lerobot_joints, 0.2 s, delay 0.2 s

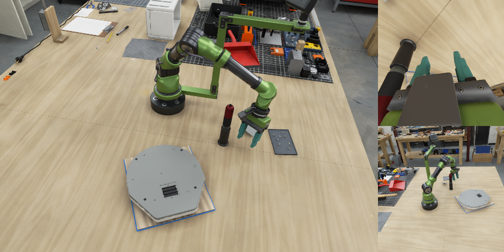R joints -32 40 45 92 -66 81 -77, 251 380 99, 19 -13 -97, 59 81 0, 55. Camera 1027 251 896, -70 -10 -70, -18 98 5
{"j1.pos": -31.6, "j2.pos": 39.9, "j3.pos": 44.8, "j4.pos": 92.2, "j5.pos": -66.5, "j6.pos": 80.8, "j7.pos": -76.5, "grip.pos": 58}

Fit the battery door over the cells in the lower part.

{"j1.pos": -31.4, "j2.pos": 35.4, "j3.pos": 51.4, "j4.pos": 103.8, "j5.pos": -69.9, "j6.pos": 70.1, "j7.pos": -93.9, "grip.pos": 67}
